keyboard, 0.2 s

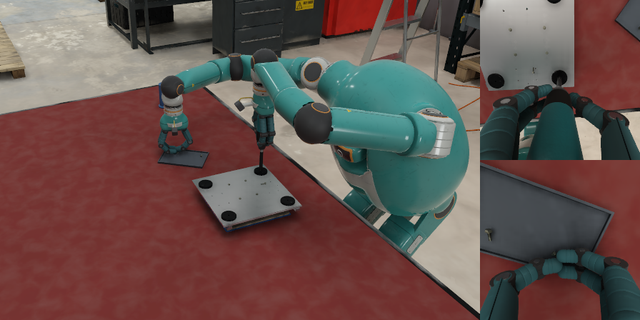R -195 910 1550, 0 100 0, -98 0 -19, 0, tips 0 -6 128, 12 4 130, -12 4 130. L 79 757 1377, 1 100 0, -32 0 95, 22, tips 0 19 145, 12 -18 146, -12 -21 146. Base. Camera 913, 1 52 86, 100 -2 0

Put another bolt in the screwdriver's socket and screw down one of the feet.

L> f1 x15
